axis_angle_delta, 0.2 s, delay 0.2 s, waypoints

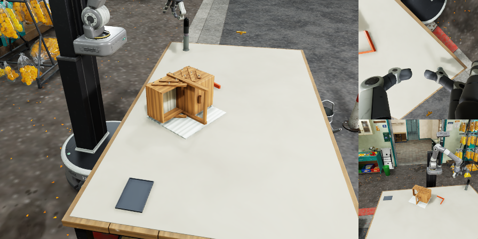R 419 337 295, 0 0 -100, -67 74 0, 27, tips 0 -26 158, 30 125 157, 0 24 160, -30 125 157. Base. Camera 950 -1561 855, -22 81 -55, 96 26 0

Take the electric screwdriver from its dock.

position: 0.9 -1.3 0.0; rotation: -0.02 0.00 -1.00 1.8; gripper: 2.7; thumb: 0.0 0.0 0.0; index: 0.0 0.1 -0.1; middle: 0.0 0.0 -0.1
base: 0.0 0.0 9.1
